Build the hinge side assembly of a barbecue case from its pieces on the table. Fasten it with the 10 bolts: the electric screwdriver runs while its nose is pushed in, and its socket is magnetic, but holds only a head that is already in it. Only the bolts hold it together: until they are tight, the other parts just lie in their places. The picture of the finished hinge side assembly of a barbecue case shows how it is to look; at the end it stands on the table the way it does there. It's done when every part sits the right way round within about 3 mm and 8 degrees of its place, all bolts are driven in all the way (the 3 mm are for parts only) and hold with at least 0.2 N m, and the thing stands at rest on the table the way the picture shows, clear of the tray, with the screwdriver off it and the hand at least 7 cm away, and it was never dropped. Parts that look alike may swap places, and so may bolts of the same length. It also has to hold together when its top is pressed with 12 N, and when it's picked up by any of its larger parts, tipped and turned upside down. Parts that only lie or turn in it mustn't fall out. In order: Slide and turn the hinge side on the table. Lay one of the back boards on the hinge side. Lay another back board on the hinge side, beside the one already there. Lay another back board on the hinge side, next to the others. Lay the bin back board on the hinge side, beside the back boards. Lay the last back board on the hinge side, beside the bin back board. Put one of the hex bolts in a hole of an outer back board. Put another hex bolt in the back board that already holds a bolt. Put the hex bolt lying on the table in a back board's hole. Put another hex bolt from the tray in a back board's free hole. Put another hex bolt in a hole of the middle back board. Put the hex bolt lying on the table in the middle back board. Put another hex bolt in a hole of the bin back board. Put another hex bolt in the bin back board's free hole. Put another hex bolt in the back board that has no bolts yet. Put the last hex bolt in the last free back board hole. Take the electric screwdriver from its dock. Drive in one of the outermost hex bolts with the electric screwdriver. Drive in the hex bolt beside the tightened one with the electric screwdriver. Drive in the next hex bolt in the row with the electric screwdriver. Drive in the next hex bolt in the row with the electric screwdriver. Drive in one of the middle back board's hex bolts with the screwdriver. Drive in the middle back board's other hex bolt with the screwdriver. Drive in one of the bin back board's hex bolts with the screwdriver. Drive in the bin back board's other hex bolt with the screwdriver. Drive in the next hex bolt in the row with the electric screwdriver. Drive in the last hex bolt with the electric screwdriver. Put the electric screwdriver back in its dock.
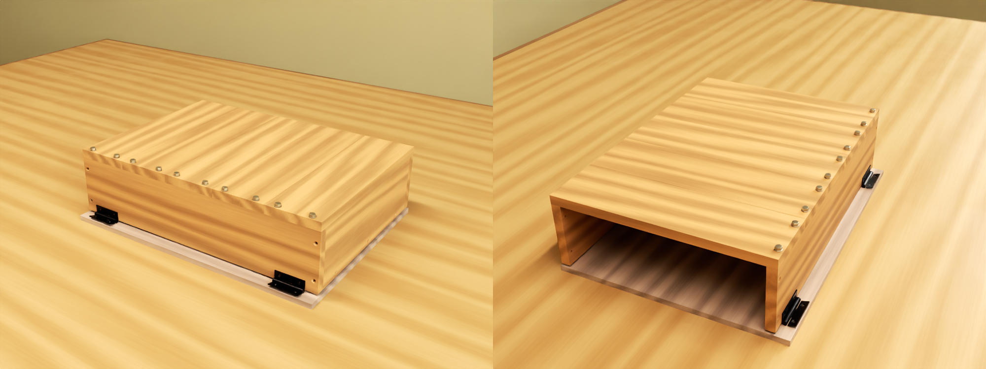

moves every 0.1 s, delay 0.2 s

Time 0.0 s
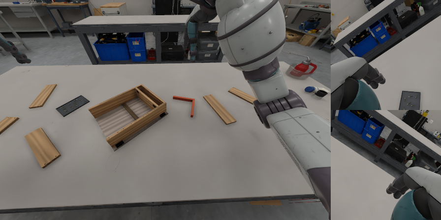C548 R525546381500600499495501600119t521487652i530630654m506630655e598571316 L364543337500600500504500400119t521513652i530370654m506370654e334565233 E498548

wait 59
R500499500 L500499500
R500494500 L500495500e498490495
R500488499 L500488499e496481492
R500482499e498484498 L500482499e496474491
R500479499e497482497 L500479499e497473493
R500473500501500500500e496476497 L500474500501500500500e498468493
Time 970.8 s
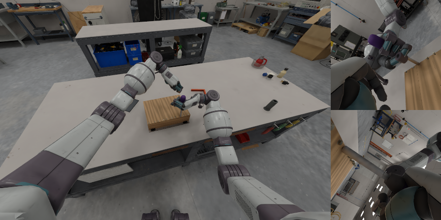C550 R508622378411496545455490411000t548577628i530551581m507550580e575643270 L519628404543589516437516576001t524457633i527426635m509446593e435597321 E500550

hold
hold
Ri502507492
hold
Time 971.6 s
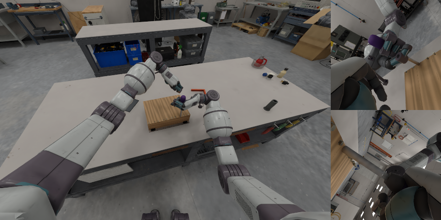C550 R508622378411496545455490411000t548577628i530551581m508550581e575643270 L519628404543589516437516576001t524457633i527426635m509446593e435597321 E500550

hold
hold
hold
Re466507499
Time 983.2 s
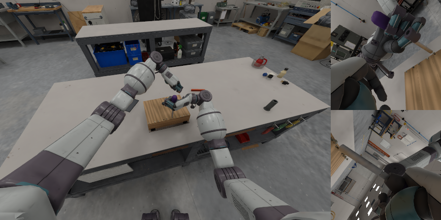C551 R494616373411491544456491411000t548577628i530551581m508550580e571645267 L519628404543589516437516576001t524457633i527426635m509446593e435597321 E500550

hold
Rm500505494
hold
hold
Ri501508492
Rm500506495
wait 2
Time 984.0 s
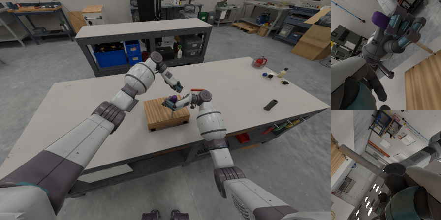C551 R494616373411491544456491411000t548577628i530551581m508550580e571645267 L519628404543589516437516576001t524457633i527426635m509446593e435597321 E500550

Rm500505495
R500501500
R500503499
R500505499
R500505499
R500505500
R499505500
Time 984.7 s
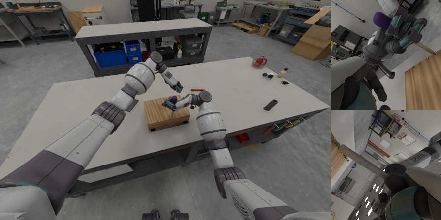C551 R494618372411491544456490411000t548577628i530551581m507550580e571645267 L519628404543589516437516576001t524457633i527426635m509446593e435597321 E500550

R499506500
Rm500505496
hold
R500503501
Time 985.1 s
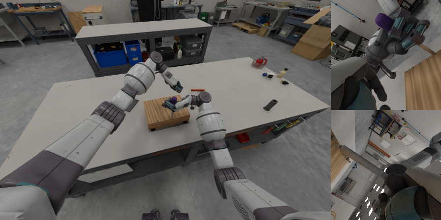C550 R494619373411492544456490411000t547577628i530551581m507550580e571645267 L519628404543589516437516576001t524457633i527426635m509446593e435597321 E500550

R500504501
hold
R499503500
R499503500m501504495
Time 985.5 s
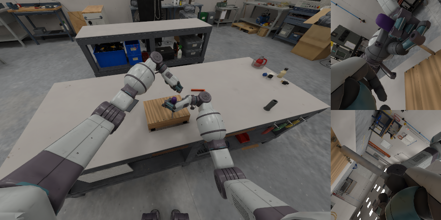C550 R494620373411493544456490411000t547577628i530551581m507550580e571645267 L519628404543589516437516576001t524457633i527426635m509446593e435597321 E500550

hold
R500504500
hold
hold
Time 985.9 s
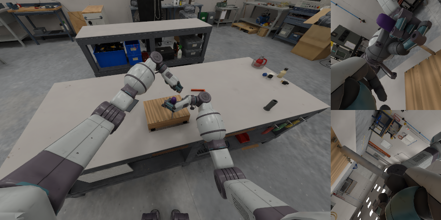C550 R494620373411493544456490411000t547577628i530551581m508550580e571645267 L519628404543589516437516576001t524457633i527426635m509446593e435597321 E500550

hold
R500504501m500504496
hold
hold
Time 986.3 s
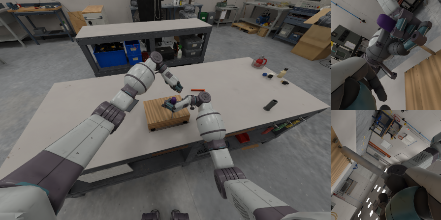C550 R494620373411493544456490411000t547577628i530551581m508550580e571645267 L519628404543589516437516576001t524457633i527426635m509446593e435597321 E500550

hold
R500504500
hold
hold
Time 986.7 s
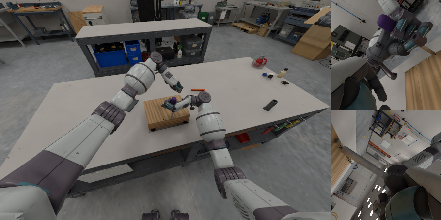C550 R494620373411493544456490411000t547577628i530551581m508550580e571645267 L519628404543589516437516576001t524457633i527426635m509446593e435597321 E500550

hold
R500504500
hold
hold
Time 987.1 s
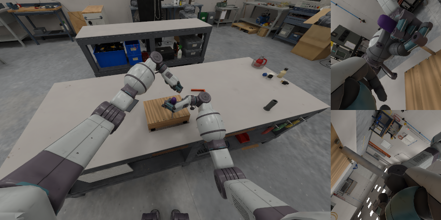C550 R494621373411493544456490411000t547577628i530551581m508550580e571645267 L519628404543589516437516576001t524457633i527426635m509446593e435597321 E500550

R500504500
hold
hold
R500504500
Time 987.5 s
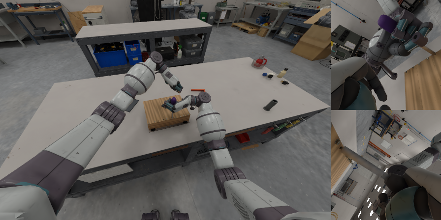C550 R494621373411493544456490411000t547577628i530551581m508550580e571645267 L519628404543589516437516576001t524457633i527426635m509446593e435597321 E500550

hold
hold
R500504500
R500505500
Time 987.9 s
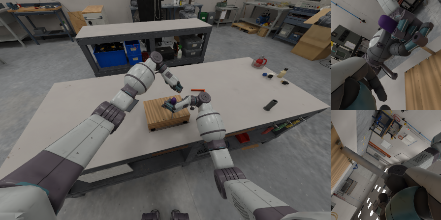C550 R494621373411493544456490411000t547577628i530551581m508550580e571645267 L519628404543589516437516576001t524457633i527426635m509446593e435597321 E500550

hold
hold
R500504501
hold
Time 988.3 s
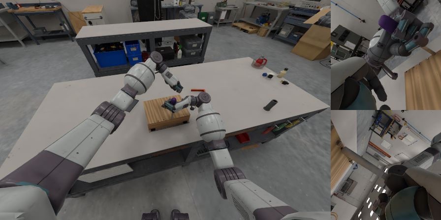C550 R493621373411493544456490411000t547577628i530551581m508550580e571645267 L519628404543589516437516576001t524457633i527426635m509446593e435597321 E500550

R500504500m501503496
hold
R500504500
Rm500503496
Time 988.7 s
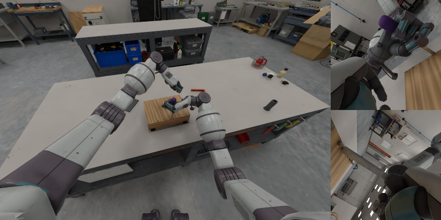C550 R493621373411493544456490411000t547577628i530551581m508550580e571645267 L519628404543589516437516576001t524457633i527426635m509446593e435597321 E500550

R500505500
hold
hold
hold
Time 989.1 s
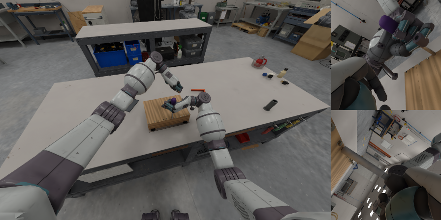C550 R493622373411493544456490411000t547577628i530551581m508550580e571645267 L519628404543589516437516576001t524457633i527426635m509446593e435597321 E500550

hold
hold
hold
hold
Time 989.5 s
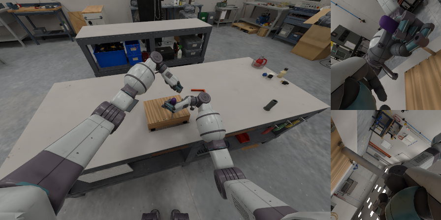C550 R493622373411494544456490411000t547577628i530551581m508550580e571645267 L519628404543589516437516576001t524457633i527426635m509446593e435597321 E500550

R500505500
hold
hold
hold
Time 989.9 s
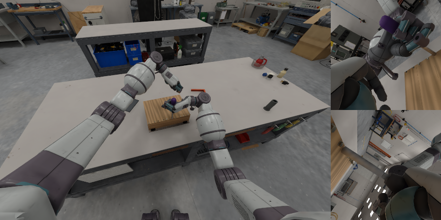C550 R493622373411493544457490410000t547577628i530551581m508550580e571645267 L519628404543589516437516576001t524457633i527426635m509446593e435597321 E500550

hold
hold
hold
Re461508495
hold
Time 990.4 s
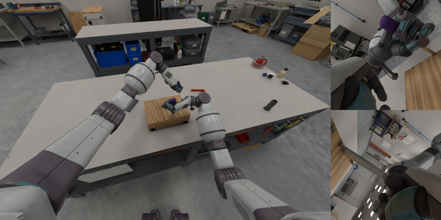C550 R493622373411494544456490411000t547577628i530551581m508550580e571645267 L519628404543589516437516576001t524457633i527426635m509446593e435597321 E500550

R498504500e481505496 L494493499e489495502
R501502501e506500498 L486483498e476490503
R502500500501500503500e509500497 L478471495
R501499499e511500497 L472465493
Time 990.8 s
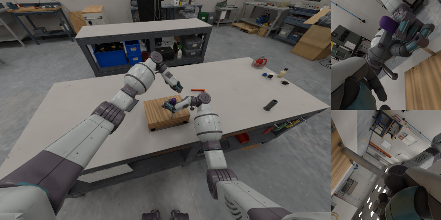C550 R494622373411494545456490411000t547577628i530551581m508550580e563646266 L517626404542589516437516576001t524457633i527426635m509446593e431595321 E500550

R501499499e511499498 L465466492
R500498499e511498498 L460476490500501500500
R501495499e512498499 L457492489
R500489499m500503497e512498500 L457506488
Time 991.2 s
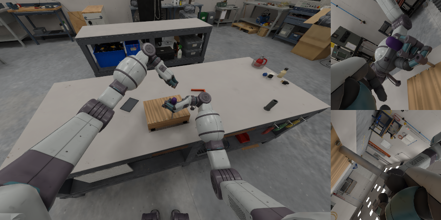C550 R494620373411493545456490411000t547577628i530551581m508550580e568646266 L505613401542589517437516576001t524457633i527426635m509446593e418594320 E500550

R493487498 L460522489
R484491496 L465533490
R479496495499501500500 L472536492
R480499495 L477532494
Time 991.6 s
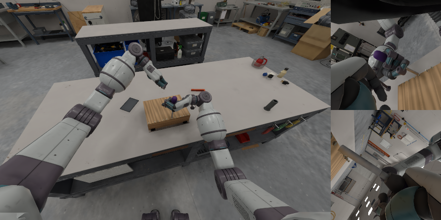C551 R492617372411491544456490411000t548577628i530551581m508550580e570645267 L489616396542589517437515576001t524457633i527426635m509446593e406598313 E500550

R486500497e497501498 L486520497
L494509498
hold
R501500499
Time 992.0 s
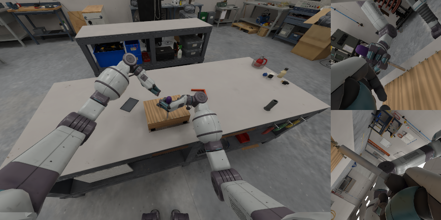C551 R485616370411491545455490411000t548577628i530551581m508550580e568646266 L481627394543589516437516576001t524457633i527426635m509446593e403602309 E500550

L500501500
R499500499499500499500
hold
hold
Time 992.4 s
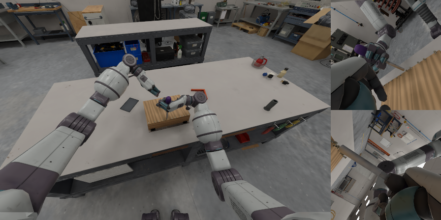C551 R485616370411491545456490411000t548577628i530551581m508550580e568646265 L480627394542589516437516576001t524457633i527426635m509446593e403602309 E500550

R501500500
Rm500503496
hold
hold
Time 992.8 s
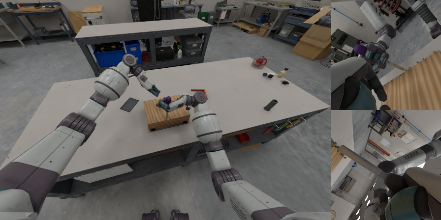C551 R486616370411491545455489411000t548577628i530551581m508550580e568646265 L481627394542589516437516576001t524457633i527426635m509446593e403602309 E500550

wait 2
R499501500
R499503500
R499505500
R499505500
R499505500
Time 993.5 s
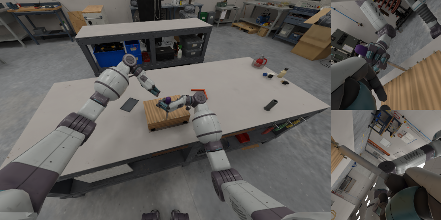C551 R485617370411491545455489411000t548577628i530551581m508550580e568646265 L481627394542589516437516576001t524457633i527426635m509446593e403602309 E500550

R500505500
R500507500
hold
hold
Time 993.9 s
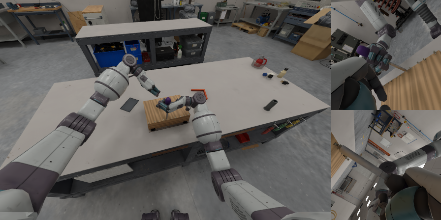C550 R485619370411493545455489411000t548577628i530551581m508550580e568646265 L480627394542589516437516576001t524457633i527426635m509446593e403602309 E500550

hold
R499503500
hold
R499504500
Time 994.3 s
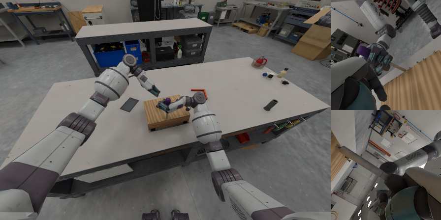C550 R485619370411493545455489411000t547577628i530551581m507550580e568646265 L480628394542589516437516576001t524457633i527426635m509446593e403602309 E500550

hold
hold
R499503500
Rm500503497
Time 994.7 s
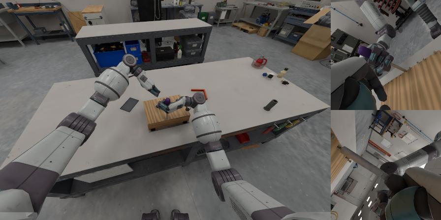C550 R485620371411494545455489411000t547577628i530551581m507550580e568646266 L481628394542589516437516576001t524457633i527426635m509446593e403602309 E500550

R499504500
hold
hold
hold
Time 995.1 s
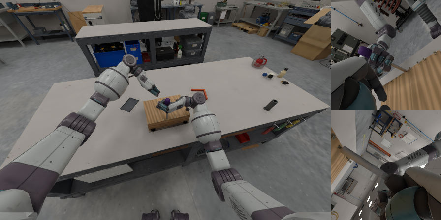C550 R485620371411494545455489411000t547577628i530551581m507550580e568646266 L480627394542589516437516576001t524457633i527426635m509446593e403602309 E500550

R500504500
hold
hold
hold
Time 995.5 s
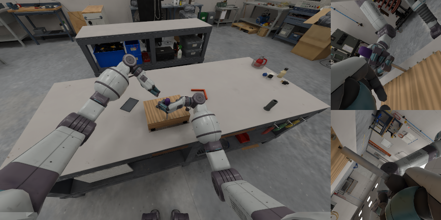C550 R485620371411494545455489411000t547577628i530551581m507550580e568646266 L480627394542589516437516576001t524457633i527426635m509446593e403602309 E500550

R500504499
Rm501502496
R500504500
hold
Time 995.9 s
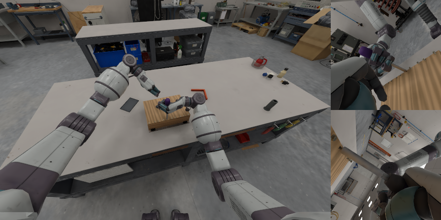C550 R485621371411494545455489411000t547577628i530551581m507550580e568646265 L480627394542589516437516576001t524457633i527426635m509446593e403602309 E500550

hold
hold
R500504500i502507492
Rm500503496
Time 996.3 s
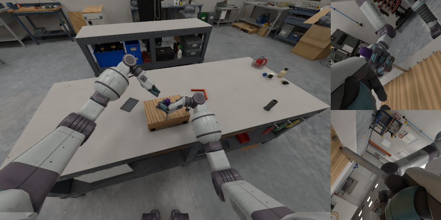C550 R485621371411494545455489411000t547577628i530551581m508550580e568646266 L480627394542589516437516576001t524457633i527426635m509446593e403602309 E500550

hold
R500504499
hold
hold
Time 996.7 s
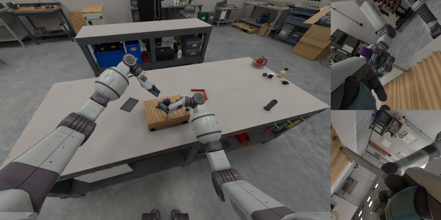C550 R485621371411494545455489411000t548577628i530551581m508550580e568646265 L480627394542589516437516576001t524457633i527426635m509446593e403602309 E500550

R500504500
hold
R499504500
hold
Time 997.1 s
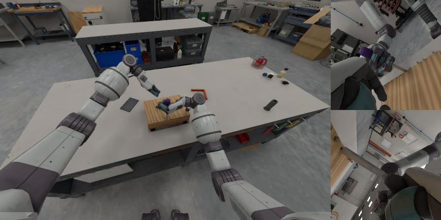C550 R485621371411494545455490411000t548577628i530551581m508550580e568646265 L480627394542589516437516576001t524457633i527426635m509446593e403602309 E500550

R500505500
hold
R500504500
Ri501508492
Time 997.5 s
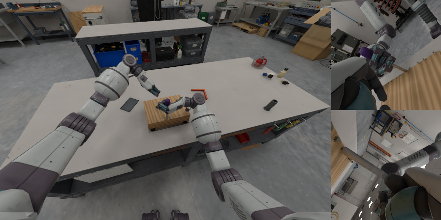C550 R485621371411494545455489411000t548577628i530551581m508550580e568646266 L480627394542589516437516576001t524457633i527426635m509446593e403602309 E500550

hold
R500504499m499503496
hold
R500505500
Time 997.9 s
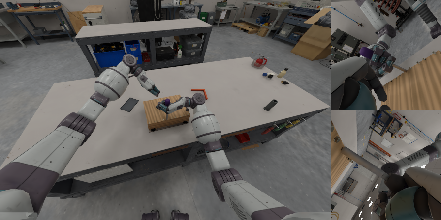C550 R485621371411494545455489411000t548577628i530551581m508550580e568646265 L480627394542589516437516576001t524457633i527426635m509446593e403602309 E500550

hold
R500504500
Rm501503496
R500504500
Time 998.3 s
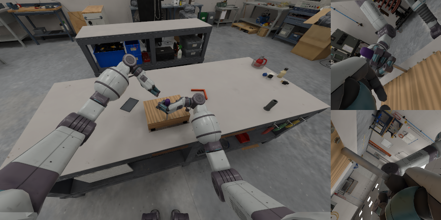C550 R485622371411494545455489411000t548577628i530551581m507550580e568646265 L481627394542589516437516576001t524457633i527426635m509446593e403602309 E500550

hold
R500505500
hold
hold
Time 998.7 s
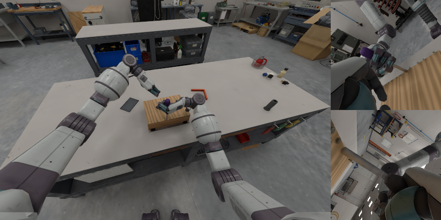C550 R485622371411494545455489411000t548577628i530551581m508550580e568646265 L480627394542589516437516576001t524457633i527426635m509446593e403602309 E500550

Rm500503496
hold
R500504500
hold
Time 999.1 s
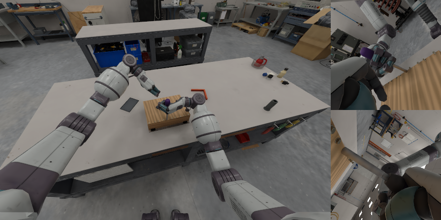C550 R485622371411494545455489411000t548577628i530551581m507550580e568646265 L480627394542589516437516576001t524457633i527426635m509446593e403602309 E500550

Re463506493
hold
R498503499e485503496
R501501500e510500500
